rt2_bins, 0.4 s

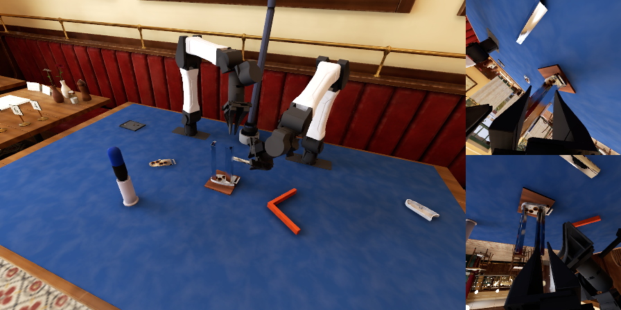R 261 1 182, 56 22 -80, -52 84 -13, 15. L 295 94 91, -3 -77 -63, 75 40 -53, 43. Camera 900 226 560, -77 -26 -58, -35 94 4

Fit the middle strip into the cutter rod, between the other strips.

0 110 112 138 132 148 226 204 73 110 108 158 66 57 108
